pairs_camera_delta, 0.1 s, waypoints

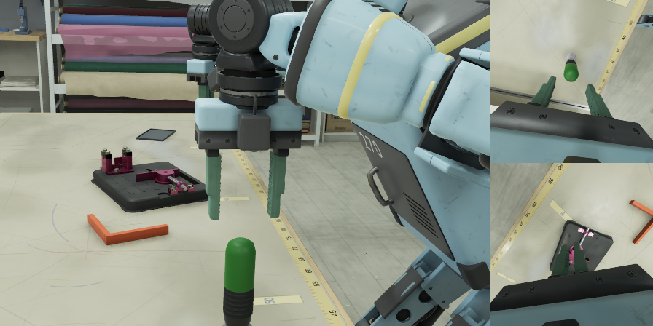R -91 -123 1382, -3 96 28, -39 25 -89, 11. L -1 49 669, -4 96 27, 98 -1 18, 58. Base. Camera 488, 4 -96 -28

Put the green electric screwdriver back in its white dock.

done
